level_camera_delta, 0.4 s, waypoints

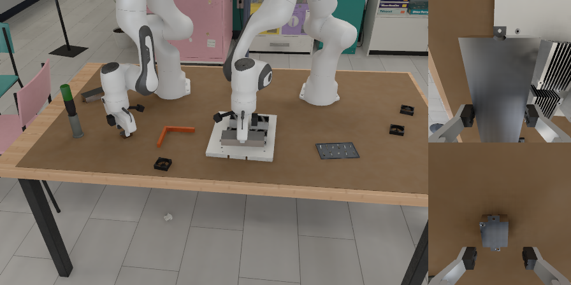R -406 898 1350, 0 100 0, 62 0 -78, 56. L 82 830 1200, -1 100 -1, 10 1 100, 59. Camera 939, -2 59 81, 100 3 0

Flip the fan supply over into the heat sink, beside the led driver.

R502501506500499500500 L502503505500500500490
